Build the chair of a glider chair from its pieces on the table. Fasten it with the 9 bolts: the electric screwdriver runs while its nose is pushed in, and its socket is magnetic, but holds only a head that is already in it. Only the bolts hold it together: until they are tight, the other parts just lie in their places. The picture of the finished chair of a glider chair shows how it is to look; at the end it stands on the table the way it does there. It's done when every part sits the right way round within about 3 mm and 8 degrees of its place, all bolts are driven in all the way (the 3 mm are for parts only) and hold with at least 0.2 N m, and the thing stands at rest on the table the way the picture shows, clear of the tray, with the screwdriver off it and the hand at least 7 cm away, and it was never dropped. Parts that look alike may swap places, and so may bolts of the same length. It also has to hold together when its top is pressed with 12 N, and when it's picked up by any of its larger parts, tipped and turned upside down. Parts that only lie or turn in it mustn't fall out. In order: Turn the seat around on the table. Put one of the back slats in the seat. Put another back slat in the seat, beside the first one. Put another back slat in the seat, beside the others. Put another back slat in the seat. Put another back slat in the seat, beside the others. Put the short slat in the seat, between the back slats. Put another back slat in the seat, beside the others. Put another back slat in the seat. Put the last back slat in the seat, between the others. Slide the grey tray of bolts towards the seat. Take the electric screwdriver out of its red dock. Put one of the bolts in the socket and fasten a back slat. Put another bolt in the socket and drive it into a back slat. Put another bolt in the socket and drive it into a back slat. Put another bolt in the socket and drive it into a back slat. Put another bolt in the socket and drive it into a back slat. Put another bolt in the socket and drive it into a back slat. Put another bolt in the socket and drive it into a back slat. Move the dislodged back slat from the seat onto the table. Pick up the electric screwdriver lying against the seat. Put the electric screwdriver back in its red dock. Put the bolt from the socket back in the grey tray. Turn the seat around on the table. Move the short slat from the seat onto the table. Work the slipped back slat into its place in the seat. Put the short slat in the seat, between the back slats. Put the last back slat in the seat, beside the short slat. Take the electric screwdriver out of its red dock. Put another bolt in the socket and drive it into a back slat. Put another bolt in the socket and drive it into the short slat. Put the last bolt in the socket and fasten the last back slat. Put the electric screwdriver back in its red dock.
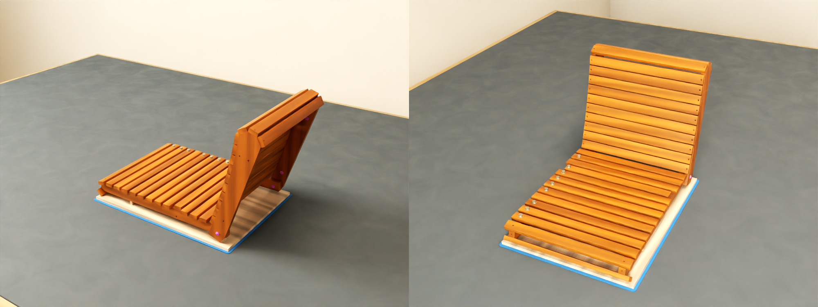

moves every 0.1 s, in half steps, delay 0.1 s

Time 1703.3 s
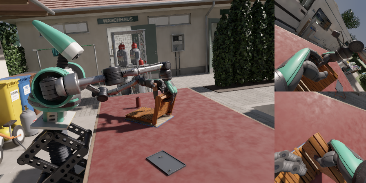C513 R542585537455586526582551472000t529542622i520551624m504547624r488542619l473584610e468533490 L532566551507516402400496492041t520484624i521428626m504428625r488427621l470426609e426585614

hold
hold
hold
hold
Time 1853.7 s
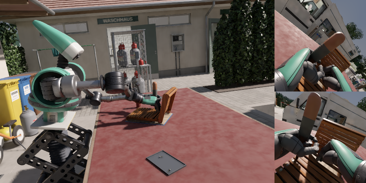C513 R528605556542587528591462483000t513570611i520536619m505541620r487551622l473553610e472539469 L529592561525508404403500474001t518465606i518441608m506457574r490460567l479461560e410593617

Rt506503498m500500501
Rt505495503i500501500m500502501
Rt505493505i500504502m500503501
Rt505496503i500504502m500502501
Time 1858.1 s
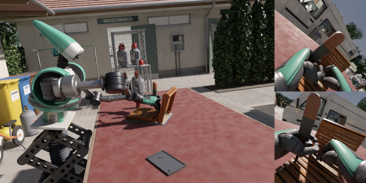C513 R528605556542587528591462483000t513569611i520537619m504541620r487551622l473553610e472539469 L529592561526508404403500474001t518465606i518441608m506457574r490460566l479461560e410593617

Rt505496503i500499499m500503502
Rt506503499i500496498m500500501
Rt505505498i500496498m500499500
Rt505505497i500497498
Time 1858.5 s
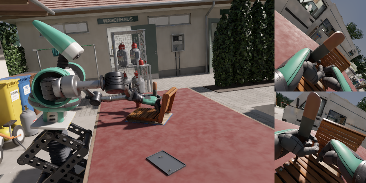C513 R528605556542587528591462483000t513571609i519533617m505540620r487551622l473553610e472539469 L529592561525508404403500474001t518465606i518441608m506457574r490460566l479461560e410593617

Rt505495504i500504503m500503502
Rt504493505
hold
Rt504492505i500507503m500503501
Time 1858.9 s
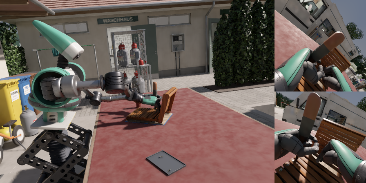C513 R528605556542587528591462483000t513571610i520531616m505540621r487551622l473553610e472539469 L529592561526508404403500474001t518465606i518441608m506457574r490460567l479461560e410593617

Rt504493505i500507504m500504501
Rt504497503i500507504m500503501
Rt505504498i500504502m500501500
Rt506505497i500500499
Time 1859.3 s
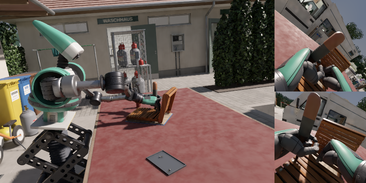C513 R528605556542587528591462483000t513568612i519532617m505541620r487551622l473553610e472539469 L529592561526508404403500474001t518465606i518441608m506457574r490460567l479461560e410593617

Rt506508494i500496497m500499500
Rt506509493i499495497m500498499
Rt506507495
Rt505499502i500500501m500501501
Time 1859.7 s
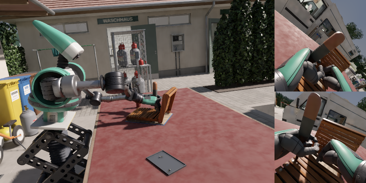C513 R528605556542587528591462483000t513573608i519532616m505540620r487551622l473553610e472539469 L529592561525508404403500475001t518465606i518441608m506457574r490460566l479461560e410593617

Rt505493506i501504503m500503502
Rt504490508i501507504
Rt504490507i501507504m500504502
Rt505498502i499505503m500502501
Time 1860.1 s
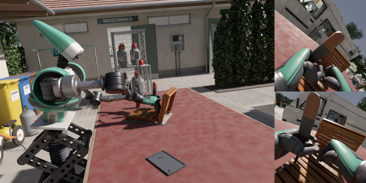C513 R528605556542587528591462483000t513570611i520530616m505541620r487550622l473553610e472539469 L529592561525509404403500474001t518465606i518441608m506457574r490460567l479461560e410593617

Rt505501499i500505503m500501501
R500502500t505503498
R498506499t504501499i499499499
R498510499t505503498i499496498m500499500
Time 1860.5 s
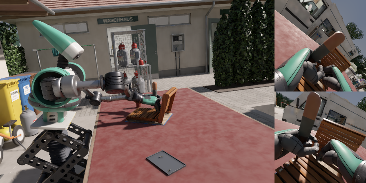C513 R528605556542587528591462483000t513569611i520537619m505542621r487551622l473553610e472539469 L529592561526508404403500474001t518465606i518441608m506457574r490460566l479461560e410593617

R498510499501500498500
R498510499t504500500i499498499m500501500
R498508499t504496503i500499500m500502501
R500506500t504496503
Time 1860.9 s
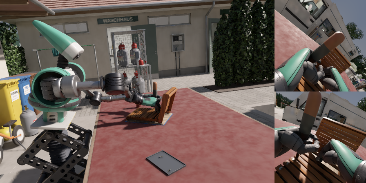C513 R528607556542586528590461483000t513570610i520537619m505541621r487551622l473553610e472541469 L529592561526508404403500474001t518465606i518441608m506457574r490460567l479461560e410593617

R500504500t504499501i499498499m500501501
R500504500t503484509i499505502m500506504
R500506500t504488506i498502500m500504503
R499504502t503487507i498503501
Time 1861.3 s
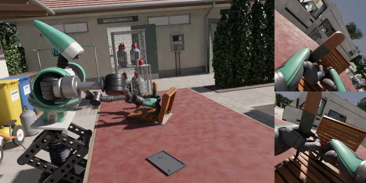C513 R528608555542586528590461483000t513566614i523543623m504544621r487551622l473553610e472542470 L529592561525508404403500475000t518465606i519441608m506458575r490460567l479461561e410593617

R500504500t507514488i495484491m502494498 Lm500499499
Rt506517486i494482490e498512496
R500502500t506517486
Rt506511490m502492497
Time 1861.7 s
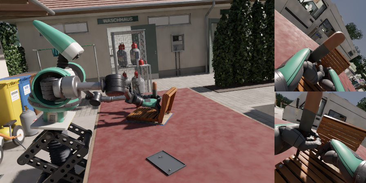C513 R528609555542586528590461483000t513570612i524546623m503547622r487550622l473553610e472543469 L529592561525508404403499475001t518465606i519441608m507458576r491460567l479461561e410593616

Rt506506494i495483491
Rt506499501i496486493m502495499l500498500
Rt506496503m502494498r501499500l500497500
Ri498492495m502495498r501501500l500500499
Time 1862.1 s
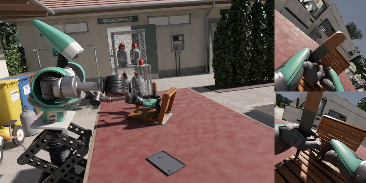C513 R528609555542586528591461483000t511578605i520539620m503545621r486550621l473553610e472543469 L529592561525507404403499475001t518465606i519441608m507458576r491460567l479461560e410593616

R500500500t506495505i499493496l500501500
Rt506496504l500502500
Rt507499502i500496498m502495498
Rt507499502i500497499m502493498r501499501l500499500
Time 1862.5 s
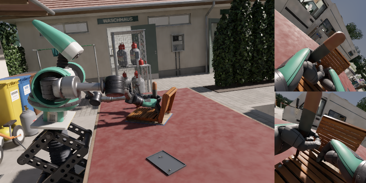C513 R528609555543586528590461483000t510576606i519532616m503544621r487550621l473552609e472543469 L529592561525507404403499475001t518465606i519440608m507457576r491460567l479461560e410593616

Rt507497504i500497499r501497501l500496500
Rt506498504i501501501m502495498r501501501l500501500
Ri500498499m502491496r501497500l500497500
Rt507499504i499498499
